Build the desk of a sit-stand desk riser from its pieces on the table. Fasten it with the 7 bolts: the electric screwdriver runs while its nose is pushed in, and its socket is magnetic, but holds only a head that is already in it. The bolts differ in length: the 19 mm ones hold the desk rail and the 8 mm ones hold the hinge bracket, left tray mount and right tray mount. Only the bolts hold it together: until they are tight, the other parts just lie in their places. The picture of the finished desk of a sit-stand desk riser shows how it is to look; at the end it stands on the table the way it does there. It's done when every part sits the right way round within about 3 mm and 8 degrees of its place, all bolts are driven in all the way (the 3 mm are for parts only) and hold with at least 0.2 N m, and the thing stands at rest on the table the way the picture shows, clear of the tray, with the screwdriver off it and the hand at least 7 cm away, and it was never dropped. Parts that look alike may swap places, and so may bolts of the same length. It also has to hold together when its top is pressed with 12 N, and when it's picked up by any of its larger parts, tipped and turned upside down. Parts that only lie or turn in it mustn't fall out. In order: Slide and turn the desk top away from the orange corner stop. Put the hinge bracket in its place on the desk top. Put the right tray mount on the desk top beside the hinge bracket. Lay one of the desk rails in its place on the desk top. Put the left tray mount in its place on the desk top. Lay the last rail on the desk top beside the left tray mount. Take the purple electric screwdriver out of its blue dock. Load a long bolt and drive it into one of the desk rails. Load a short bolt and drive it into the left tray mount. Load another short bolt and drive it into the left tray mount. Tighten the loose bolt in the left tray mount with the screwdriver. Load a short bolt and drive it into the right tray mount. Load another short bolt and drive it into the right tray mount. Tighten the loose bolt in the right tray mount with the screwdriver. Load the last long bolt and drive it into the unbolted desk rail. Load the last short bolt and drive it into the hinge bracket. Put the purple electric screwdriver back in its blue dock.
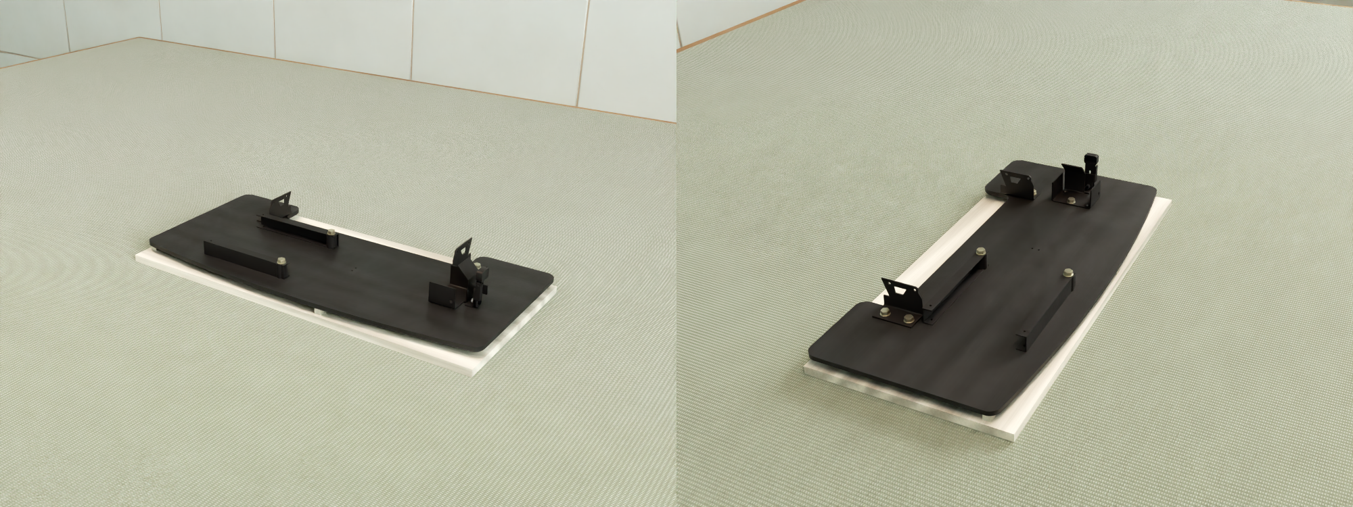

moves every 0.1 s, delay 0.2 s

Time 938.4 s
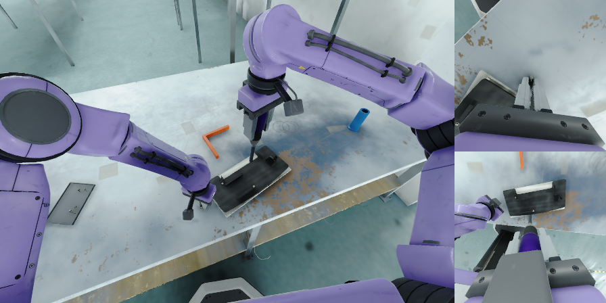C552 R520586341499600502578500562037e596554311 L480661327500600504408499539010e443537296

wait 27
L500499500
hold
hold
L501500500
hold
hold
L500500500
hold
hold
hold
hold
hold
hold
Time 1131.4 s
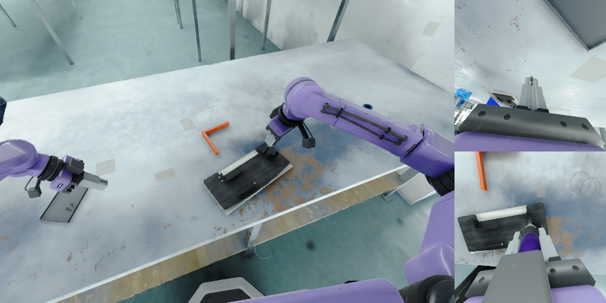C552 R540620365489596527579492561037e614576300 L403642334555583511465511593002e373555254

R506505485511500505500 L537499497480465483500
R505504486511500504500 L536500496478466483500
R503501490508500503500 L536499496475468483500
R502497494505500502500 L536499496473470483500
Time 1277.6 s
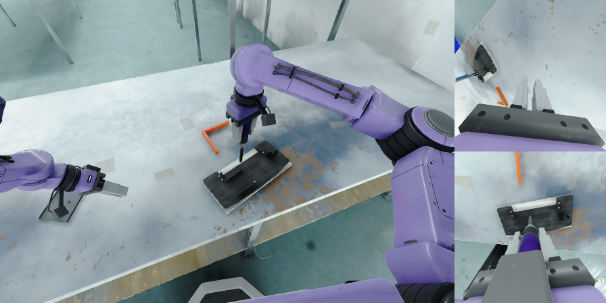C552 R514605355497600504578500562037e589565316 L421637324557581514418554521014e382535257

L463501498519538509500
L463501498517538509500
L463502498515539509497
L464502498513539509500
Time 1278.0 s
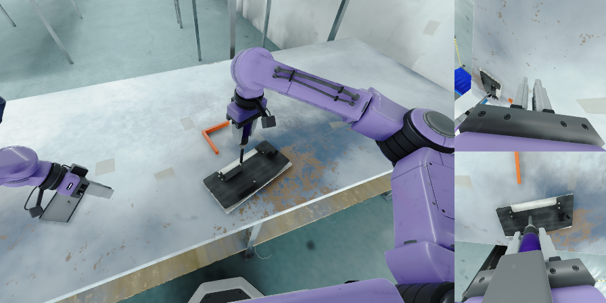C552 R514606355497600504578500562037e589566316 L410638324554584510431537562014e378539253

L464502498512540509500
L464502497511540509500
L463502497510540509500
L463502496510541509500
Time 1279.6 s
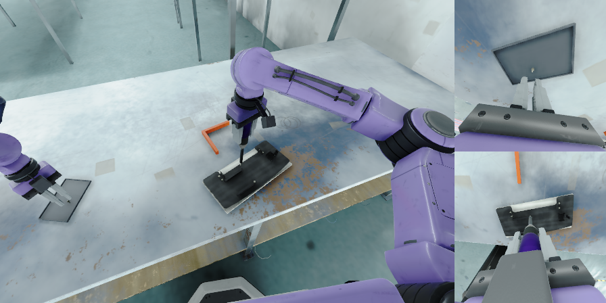C552 R514606355497600504578500562037e589566316 L374647322520597487554500584014e375551258

hold
hold
hold
hold
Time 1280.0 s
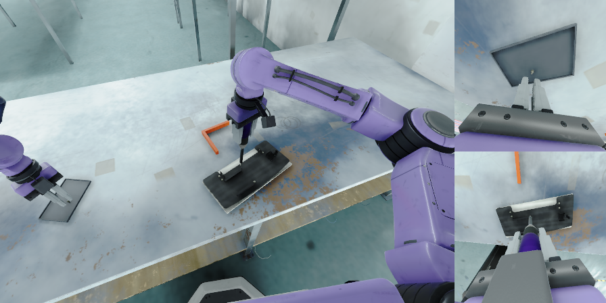C552 R514606355497600504578500562037e589566316 L374648323520597488554499584011e375552258

L500499500500500500503
hold
L500499500500500500497
hold
hold
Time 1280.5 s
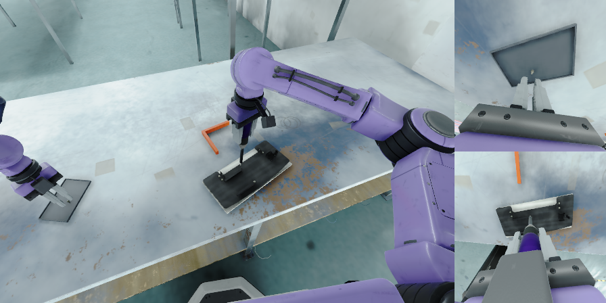C552 R514606355497600504578500562037e589566316 L374648323520597488554499584013e375552258

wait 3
L500500499500500500503
hold
L500500499500500500497
hold
hold
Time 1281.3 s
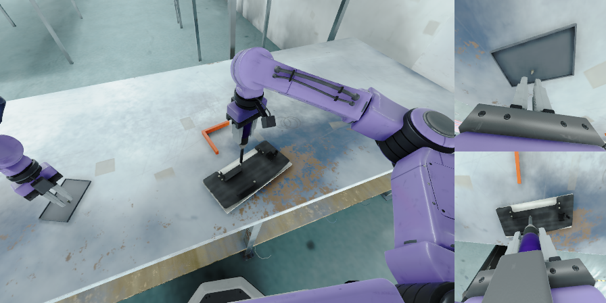C552 R514606355497600504578500562037e589566316 L374648323520597488554499584014e375552258

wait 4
L500500500500500500503
hold
L500500500500500500497
hold
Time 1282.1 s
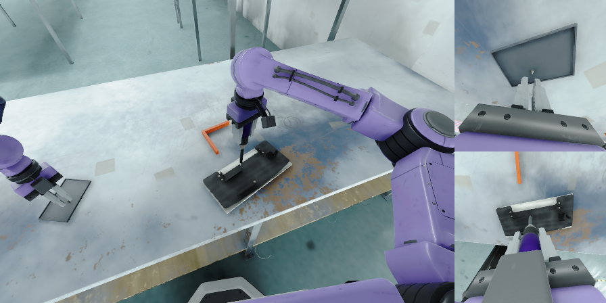C552 R514606355497600504578500562037e589566316 L374648323520597488554499584015e375552258

hold
hold
hold
hold
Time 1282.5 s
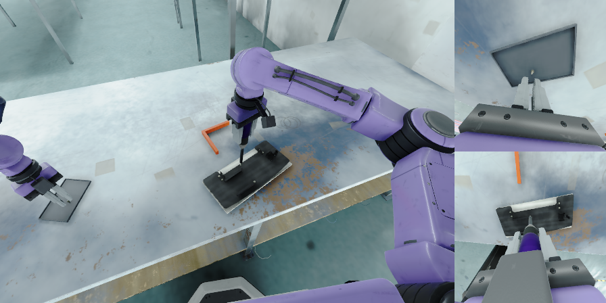C552 R514606355497600504578500562037e589566316 L374648323520597488554499584012e375552258

hold
L500499500500500500503
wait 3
L501500499500500500503
L501500499500500500497
hold
L500502500
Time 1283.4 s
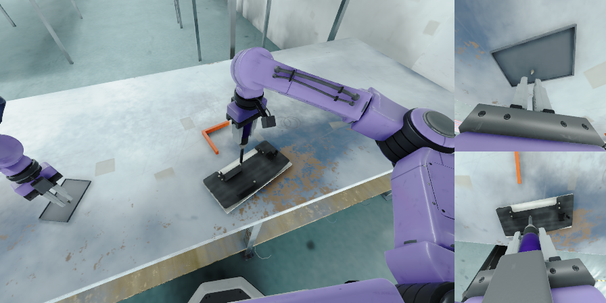C552 R514606355497600504578500562037e589566316 L374648323520597488554499584015e375552258

L500505500
L500507501
L500508501
L501507501500499500503
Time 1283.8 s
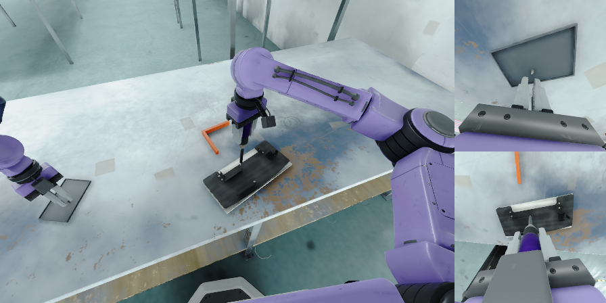C552 R514606355497600504578500562037e589566316 L374648323520597488554499584012e375552258

L501507500
L501507500500499500497
L500507499
L500507499
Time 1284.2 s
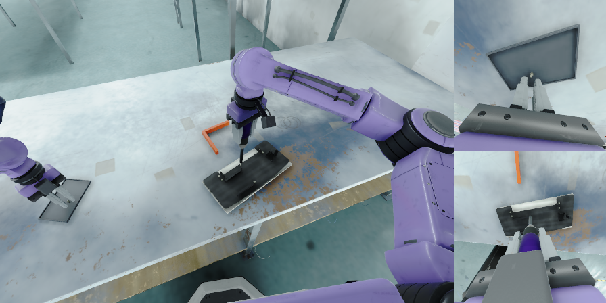C552 R514606355497600504578500562037e589566316 L374651323521597488554499584015e376553260

L500508499
hold
hold
L500500500500500500503
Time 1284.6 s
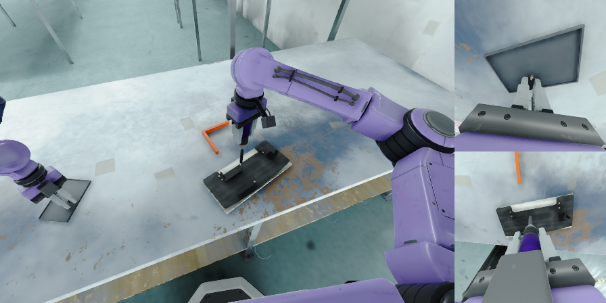C552 R514606355497600504578500562037e589566316 L374653323521597488553500585012e376554260

L500499500500500500503
L500499500500500500497
hold
hold
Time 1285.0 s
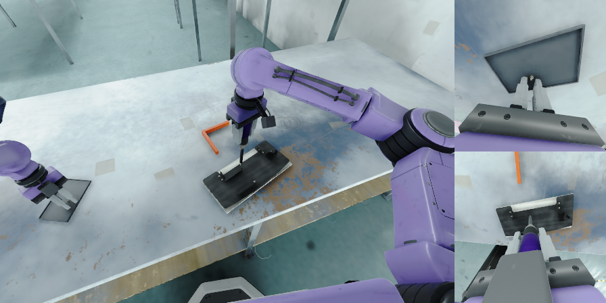C552 R514606355497600504578500562037e589566316 L374653323520597488553499585015e376554261

hold
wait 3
L500500499500500500503
hold
L500500499500500500497
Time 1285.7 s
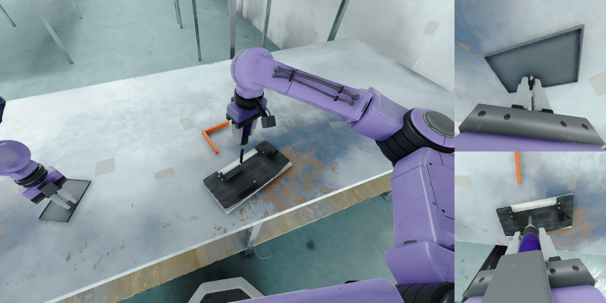C552 R514606355497600504578500562037e589566316 L374653323520597488553499585012e376554260

L500500500
hold
hold
hold
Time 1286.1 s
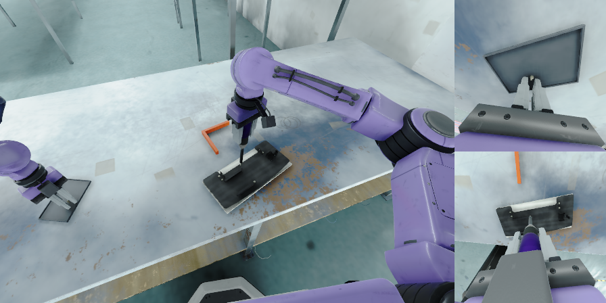C552 R514606355497600504578500562037e589566316 L374653323520597488553499585012e376554260

hold
L500500500500500500503
hold
L500500500500500500497
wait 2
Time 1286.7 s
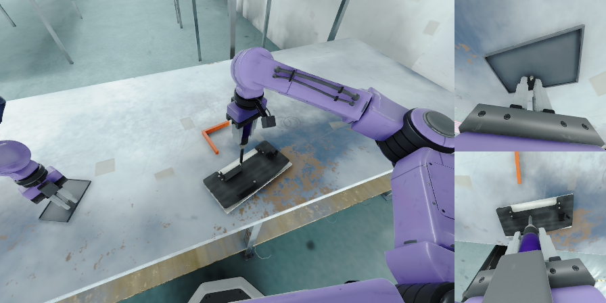C552 R514606355497600504578500562037e589566316 L374653323520597488553499585015e376554261

hold
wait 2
L500500499500500500497
hold
hold
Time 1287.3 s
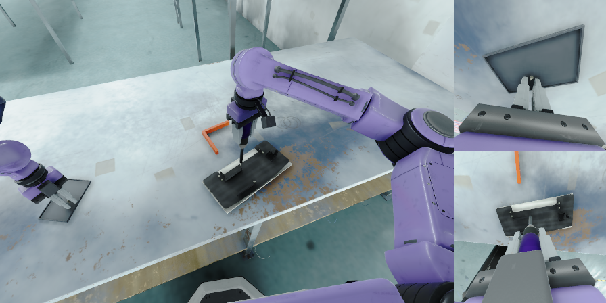C552 R514606355497600504578500562037e589566316 L374653323520597488553499585008e376554261

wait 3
L500499500500500499497
hold
hold
L500500500500500500500
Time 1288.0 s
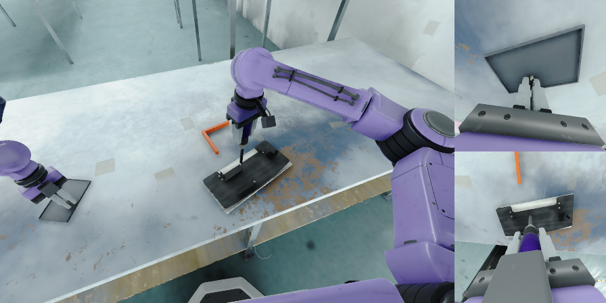C552 R514606355497600504578500562037e589566316 L374653323521597488553499585002e376554260

hold
hold
hold
hold
hold
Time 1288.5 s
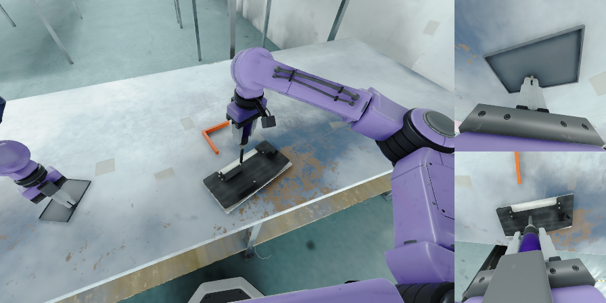C552 R514606355497600504578500562037e589566316 L374653323521597488554499584002e376554261

hold
hold
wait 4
L500499500500500500497
L500494500
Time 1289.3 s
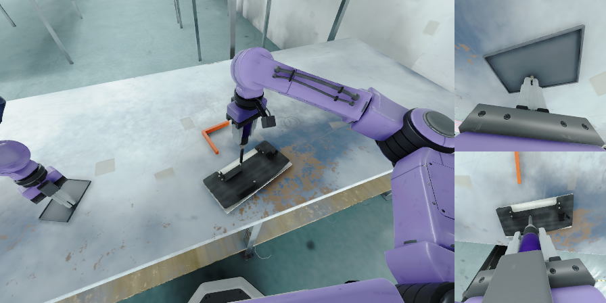C552 R514606355497600504578500562037e589566316 L374653323521597488553499584002e376554261

L500488500
L500484500500500500508
L500483499
L500486499
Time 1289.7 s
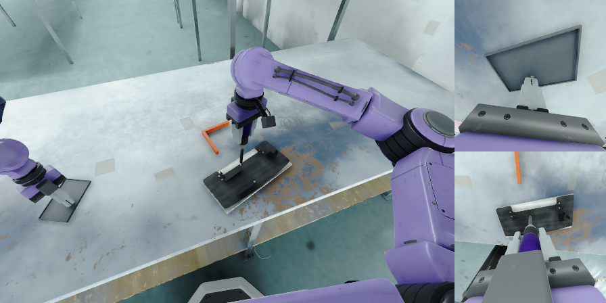C552 R514606355497600504578500562037e589566316 L374652323521597488553499585001e376553260

hold
hold
hold
hold
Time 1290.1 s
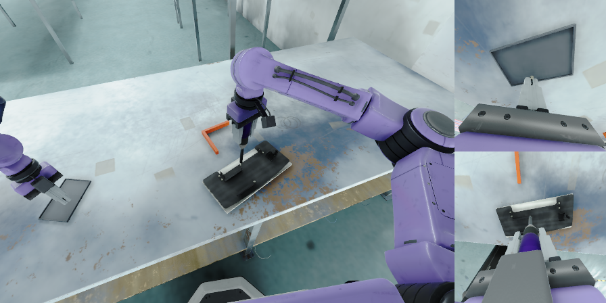C552 R514606355497600504578500562037e589566316 L374647323521597488553499585002e376552259

hold
hold
hold
hold
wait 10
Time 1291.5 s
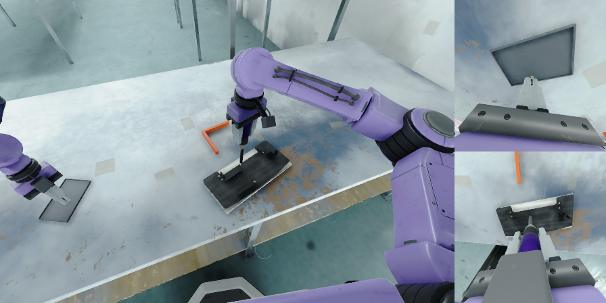C552 R514606355497600504578500562037e589566316 L374647323521597487553499584002e376551259

hold
hold
hold
hold
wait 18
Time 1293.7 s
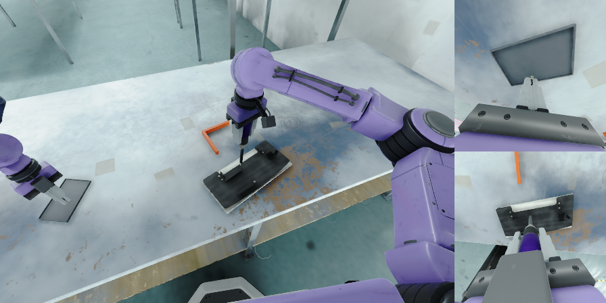C552 R514606355497600504578500562037e589566316 L374647323521597487553499584002e376551259

hold
hold
hold
hold
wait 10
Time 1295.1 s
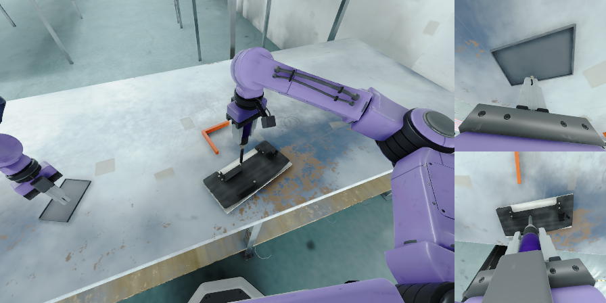C552 R514606355497600504578500562037e589566316 L374647323521597487553499584002e376551259

hold
hold
hold
hold
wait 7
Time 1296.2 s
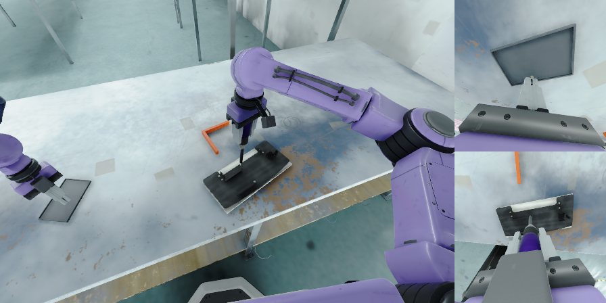C552 R514606355497600504578500562037e589566316 L374647323521597487553499584002e376551259

hold
hold
hold
hold
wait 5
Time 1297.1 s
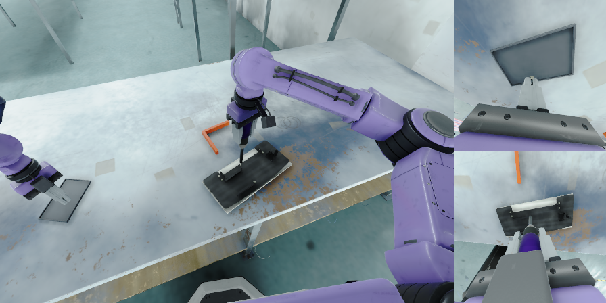C552 R514606355497600504578500562037e589566316 L374647323521597487553499584002e376551259

hold
hold
hold
hold
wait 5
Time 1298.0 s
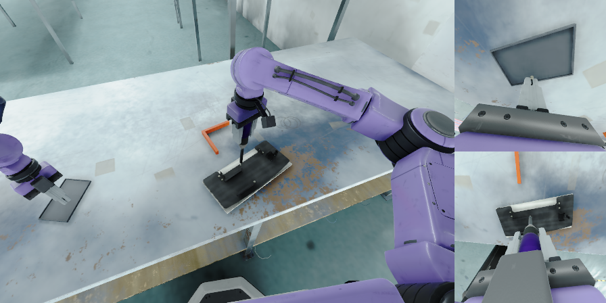C552 R514606355497600504578500562037e589566316 L374647323521597487553499584002e376551259

hold
hold
hold
hold
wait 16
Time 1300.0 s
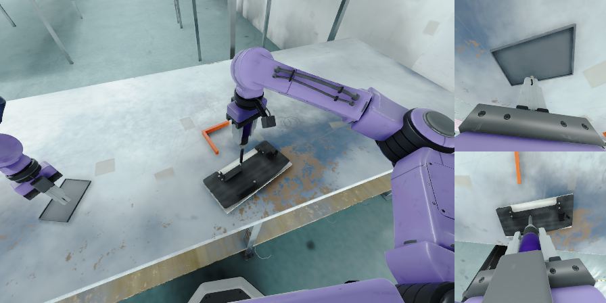C552 R514606355497600504578500562037e589566316 L374647323521597487553499584002e376551259

hold
hold
hold
hold
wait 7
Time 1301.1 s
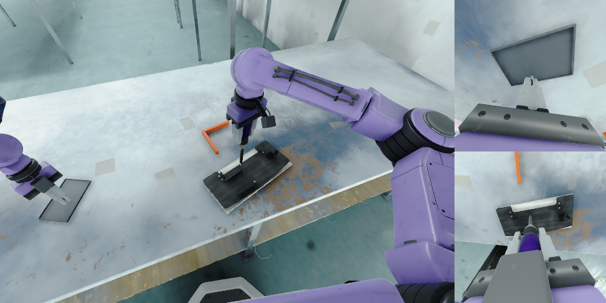C552 R514606355497600504578500562037e589566316 L374647323521597487553499584002e376551259

hold
hold
hold
hold
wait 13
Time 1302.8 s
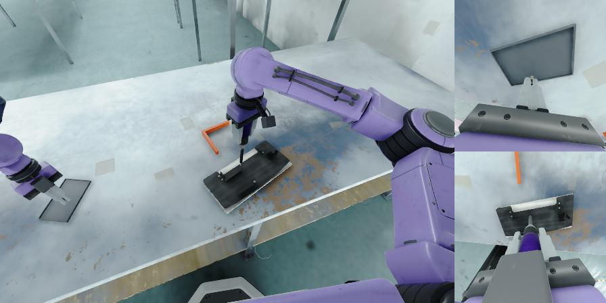C552 R514606355497600504578500562037e589566316 L374647323521597487553499584002e376551259

hold
hold
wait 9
R501500499
R502502498
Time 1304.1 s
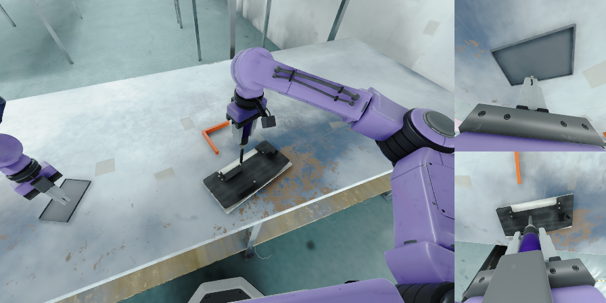C552 R514606355497600504578500562037e589566316 L374647323521597487553499584002e376551259

R503504497
R503504496
R503505496
R502505497
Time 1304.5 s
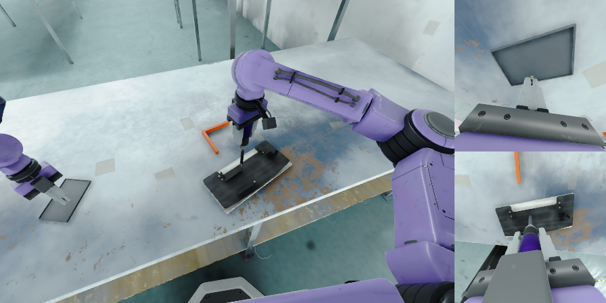C552 R514607355497600504578500562037e590566316 L374647323521597487553499584002e376551259

R501506498
R501507499
R501507499
R501507500
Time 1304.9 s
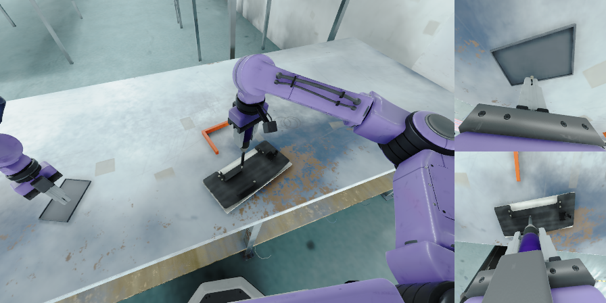C552 R515609354497600504578500562037e591567316 L374647323521597487553499584002e376551259

R501507500
R500507500
R500507500
R500507500
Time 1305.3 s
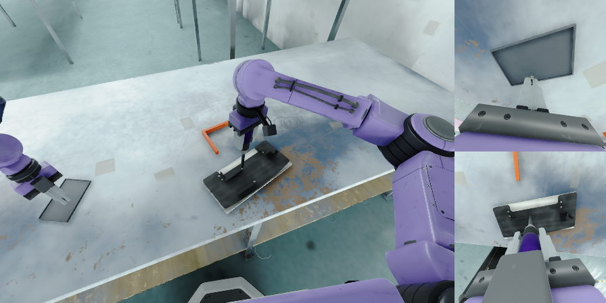C552 R515612354497600504578500562037e591568315 L374647323521597487553499584002e376551259

R500506500
R500499500
hold
hold
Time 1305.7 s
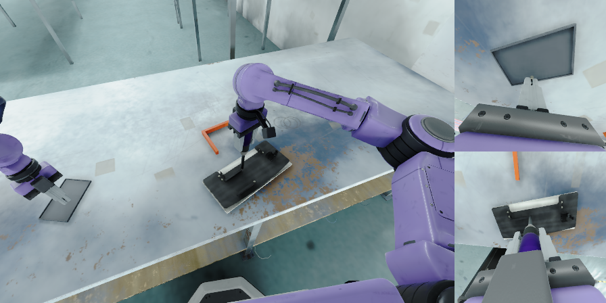C552 R515614354497600504578500562037e591569316 L374647323521597488553499584002e376551259

hold
hold
hold
hold
hold
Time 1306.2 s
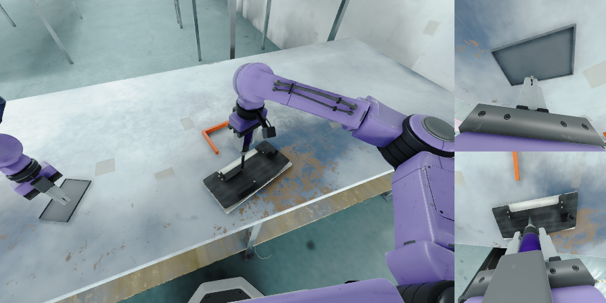C552 R515613354497600504578500562037e591569316 L374647323521597488553499584002e376551259

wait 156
R500500500
hold
R500501501
hold
R499500502
hold
R500501500
hold
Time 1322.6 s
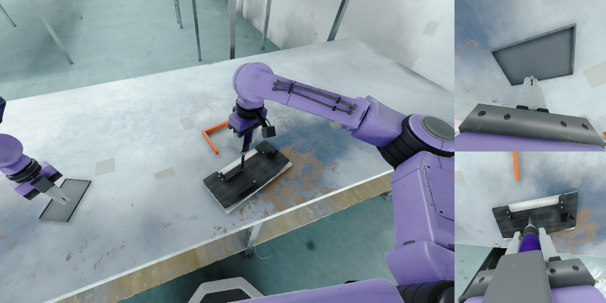C552 R515613355498600503578500562037e591569316 L374647323521597488553499584002e376551259

R501502499
R501504500
R500506500
R500507500
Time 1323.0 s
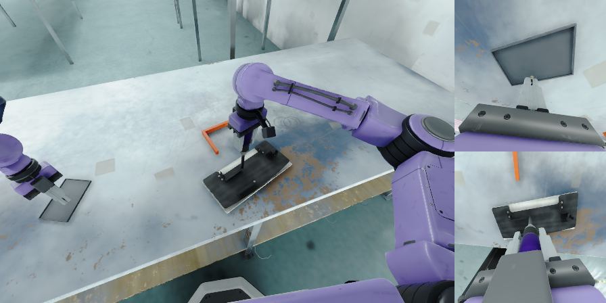C552 R515613354497600504578500562037e591569316 L374647323521597488553499584002e376551259

hold
hold
hold
hold
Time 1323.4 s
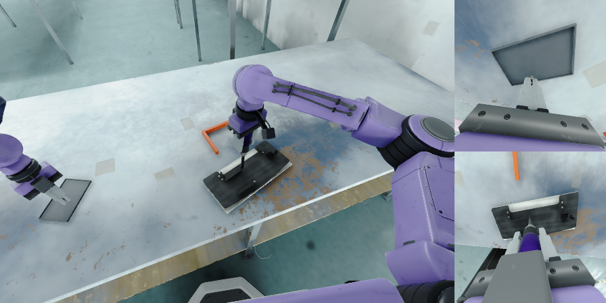C552 R515614354498600504578499562037e591569316 L374647323521597488553499584002e376551259

hold
R500505500
hold
R500505501
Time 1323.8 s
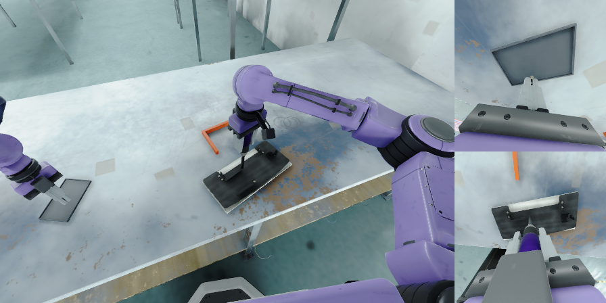C552 R515614354498600504578499562037e591569316 L374647323521597488553499584002e376551259

hold
hold
R500505500
hold
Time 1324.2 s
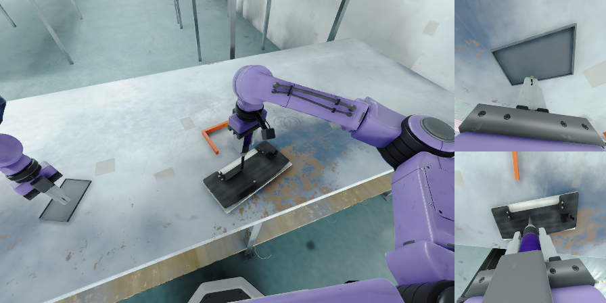C552 R515615354498600504578499562037e591569316 L374647323521597488553499584002e376552259

hold
hold
hold
hold
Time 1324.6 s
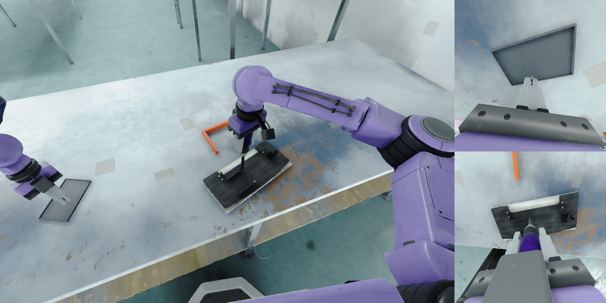C552 R515615354498600504578499562037e591569316 L374647323521597488553499584002e376552259

R500505501
hold
hold
hold
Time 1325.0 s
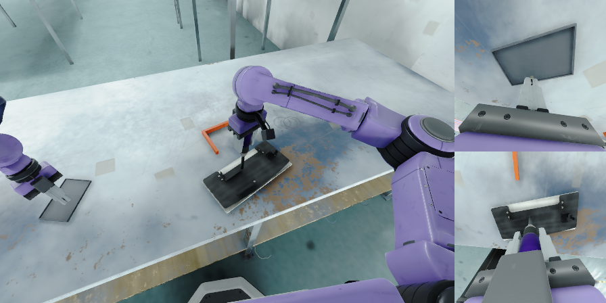C552 R515615354498600504578499562037e591569316 L374647323521597488553499584002e376552259

hold
hold
hold
hold
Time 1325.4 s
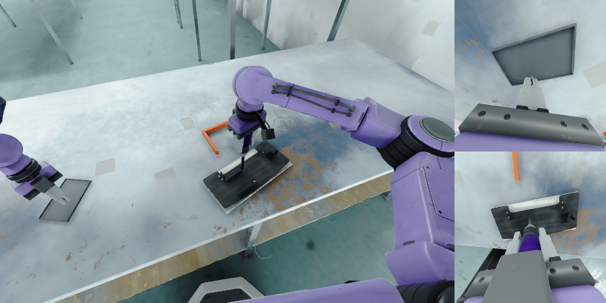C552 R515615354498600504578499562037e591569316 L374647323521597488553499584002e376551259

hold
hold
hold
hold
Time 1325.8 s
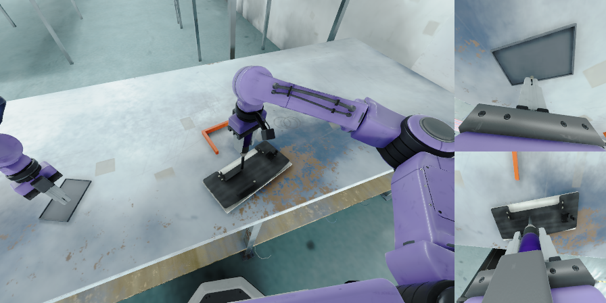C552 R515615354498600504578499562037e591570316 L374647323521597488553499584002e376551259

hold
hold
hold
R500505500
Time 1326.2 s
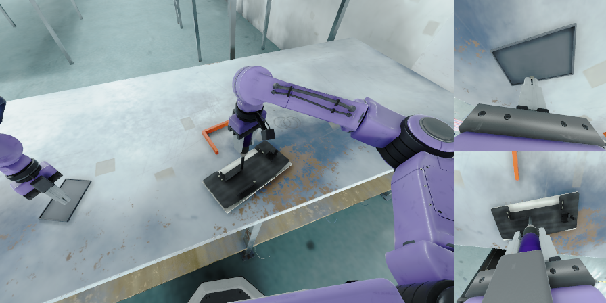C552 R515615354498600504578499562037e591570316 L374647323521597488553499584002e376551259

hold
hold
R500504501
hold
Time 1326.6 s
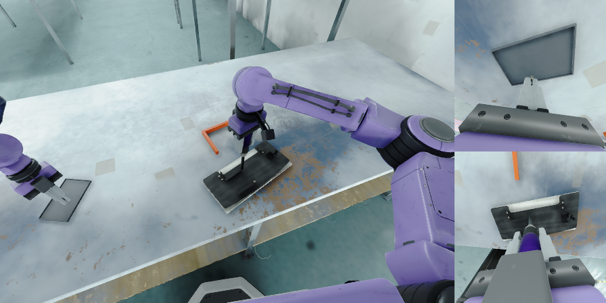C552 R515615354498600504578499562037e591570316 L374647323521597488553499584002e376552259

R500504501
hold
hold
R500505500
